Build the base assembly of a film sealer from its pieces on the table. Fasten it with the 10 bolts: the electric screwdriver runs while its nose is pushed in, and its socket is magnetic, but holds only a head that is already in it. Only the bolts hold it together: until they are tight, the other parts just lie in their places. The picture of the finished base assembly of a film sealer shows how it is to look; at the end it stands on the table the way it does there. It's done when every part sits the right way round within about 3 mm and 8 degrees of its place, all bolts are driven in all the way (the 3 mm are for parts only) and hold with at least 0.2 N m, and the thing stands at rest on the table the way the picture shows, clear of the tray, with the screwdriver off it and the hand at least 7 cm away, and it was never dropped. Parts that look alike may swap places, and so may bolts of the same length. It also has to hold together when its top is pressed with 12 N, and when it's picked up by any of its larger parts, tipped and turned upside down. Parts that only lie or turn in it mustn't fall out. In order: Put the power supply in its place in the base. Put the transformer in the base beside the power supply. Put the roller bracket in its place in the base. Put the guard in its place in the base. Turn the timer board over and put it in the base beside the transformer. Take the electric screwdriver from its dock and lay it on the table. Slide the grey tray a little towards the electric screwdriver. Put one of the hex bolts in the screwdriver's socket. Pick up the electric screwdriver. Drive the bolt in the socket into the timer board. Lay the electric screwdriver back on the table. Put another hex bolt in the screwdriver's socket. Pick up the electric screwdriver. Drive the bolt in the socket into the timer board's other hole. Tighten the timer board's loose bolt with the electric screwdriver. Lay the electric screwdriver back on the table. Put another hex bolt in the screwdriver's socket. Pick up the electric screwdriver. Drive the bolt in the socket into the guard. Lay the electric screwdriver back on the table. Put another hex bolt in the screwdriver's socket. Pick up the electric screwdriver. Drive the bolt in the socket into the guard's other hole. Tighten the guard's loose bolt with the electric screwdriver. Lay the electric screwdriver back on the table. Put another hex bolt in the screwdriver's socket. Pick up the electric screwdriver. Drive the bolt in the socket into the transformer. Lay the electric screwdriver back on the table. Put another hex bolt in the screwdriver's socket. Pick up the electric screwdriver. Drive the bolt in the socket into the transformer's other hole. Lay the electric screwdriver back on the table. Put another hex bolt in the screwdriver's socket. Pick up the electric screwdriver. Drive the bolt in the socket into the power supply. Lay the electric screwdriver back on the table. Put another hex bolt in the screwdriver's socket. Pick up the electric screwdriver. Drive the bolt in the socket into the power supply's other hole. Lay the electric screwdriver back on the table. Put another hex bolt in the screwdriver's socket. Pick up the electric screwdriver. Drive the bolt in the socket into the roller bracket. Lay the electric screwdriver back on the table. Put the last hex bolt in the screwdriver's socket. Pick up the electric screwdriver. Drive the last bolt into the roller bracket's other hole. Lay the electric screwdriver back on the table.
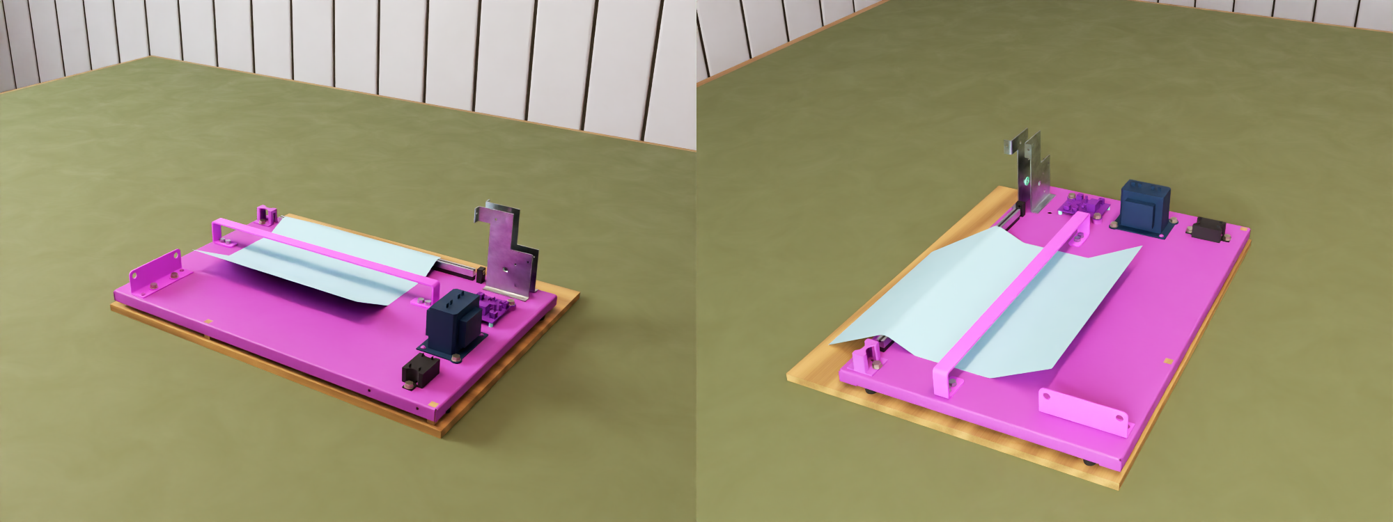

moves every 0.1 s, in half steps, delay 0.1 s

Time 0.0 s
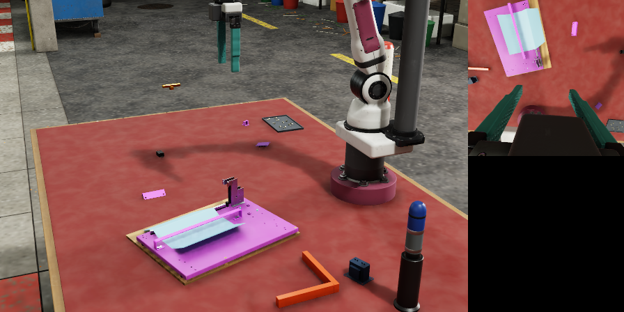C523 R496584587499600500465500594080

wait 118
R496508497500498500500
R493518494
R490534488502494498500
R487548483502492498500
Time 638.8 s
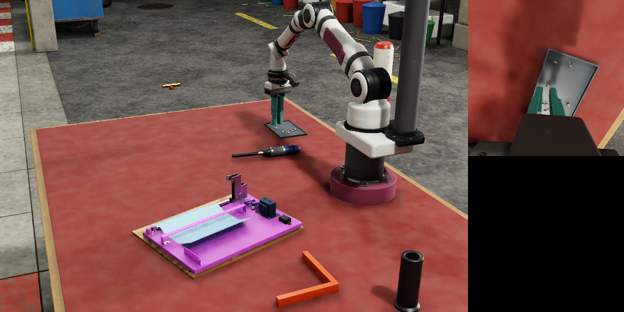C523 R533668722500600500583500555011

hold
R500502500
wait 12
R500502500
R502504500
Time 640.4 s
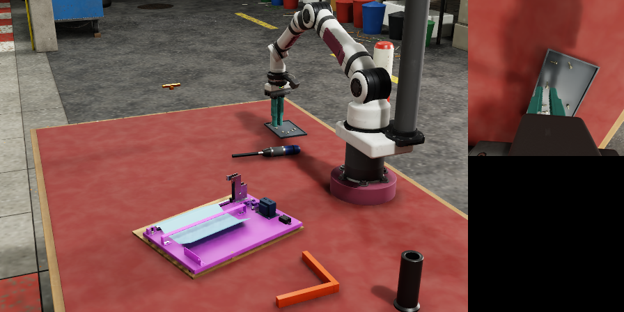C523 R533669722501600500583499555011

R502506500
R502510500
R500512500
R500510502
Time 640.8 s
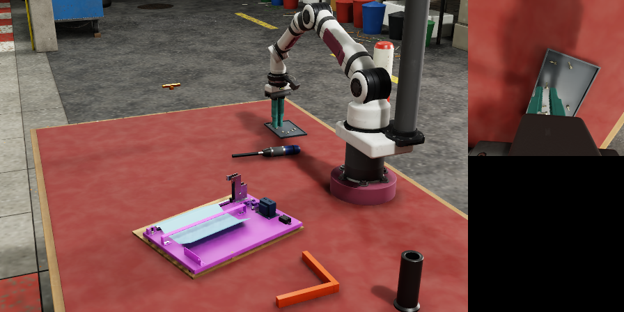C523 R534671722501600500583499555011

R500508502
hold
R500502498
R500502498
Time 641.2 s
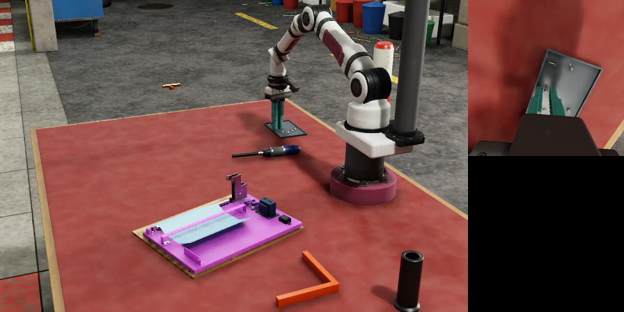C523 R534672722501600500583499555011

hold
hold
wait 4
R500500500500500500497
hold
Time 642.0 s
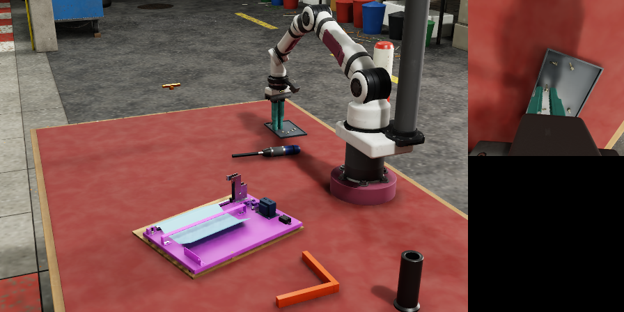C523 R534672722501600500583499555011

R500500500500500500507
R500500500500500500497
hold
R500500500500500500497
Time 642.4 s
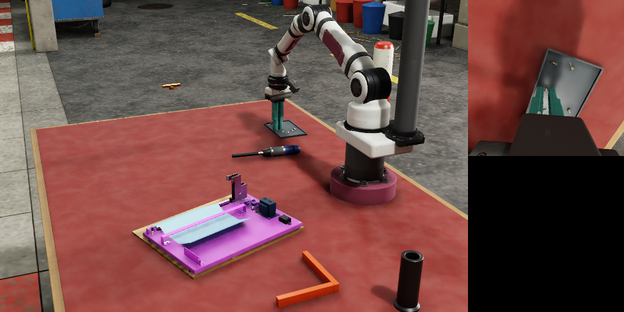C523 R534672722501600500583499555007

hold
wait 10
R500498500500500500497
R500496502
R502494502
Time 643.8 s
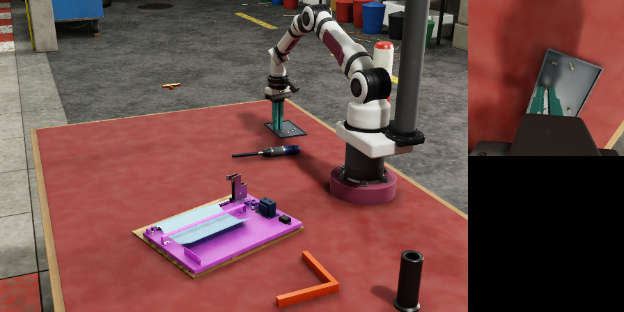C523 R534672722501600500583499555006

R504494503
R504494503
R503496505
R503498505
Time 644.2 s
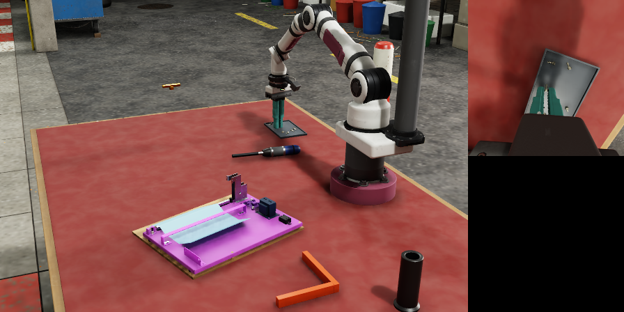C523 R534671723501600500583499555006

R502504500
R502506500
R500506500
R500506500
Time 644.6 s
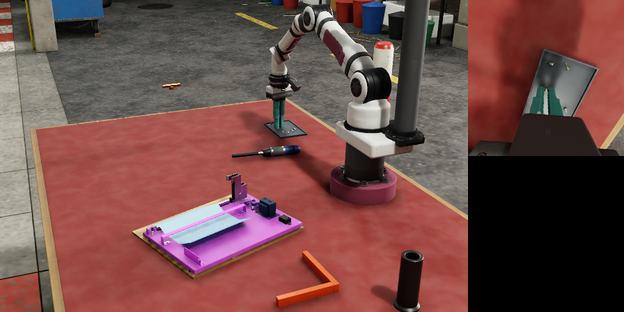C523 R535671723501600500583499555006

hold
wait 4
R500500500500500500505
hold
hold
